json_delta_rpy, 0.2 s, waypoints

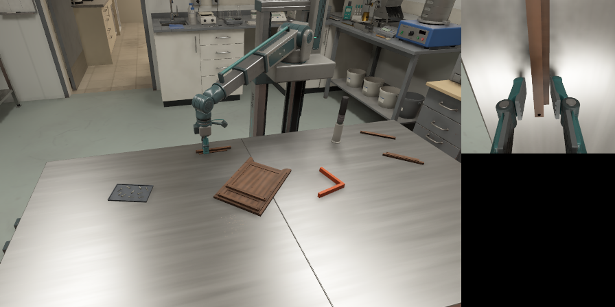R 428 -563 19, 0 1 -100, 100 0 0, 30. Base. Camera 1616 -740 773, -81 20 -55, 24 97 0

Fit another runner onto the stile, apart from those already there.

{"arm": {"position": {"x": 0.3, "y": 0.0, "z": 0.1}, "rotation": {"roll": 0.0, "pitch": 0.0, "yaw": 0.4}, "grip": 0.01}, "base": {"forward": 0.0, "left": -0.8, "turn_left": 0.0}}
